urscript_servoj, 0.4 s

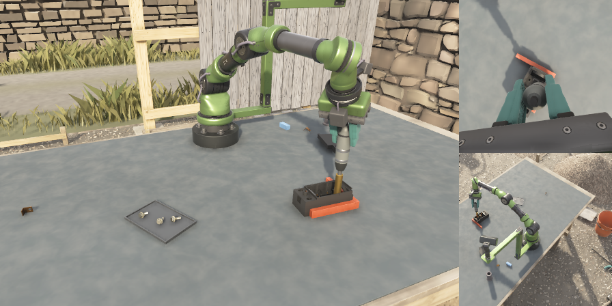R joints -2 55 9 38 -26 123 21, 525 130 187, -25 37 -89, 82 57 1, 31. Camera 1104 -386 493, -84 33 -43, 37 93 -1
servoj([-0.0286, 0.9642, 0.1605, 0.6644, -0.4512, 2.1386, 0.3747])
rq_move(172)

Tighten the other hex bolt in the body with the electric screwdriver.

servoj([-0.0185, 0.9642, 0.1503, 0.6020, -0.5063, 2.2407, 0.3140])
rq_move(254)
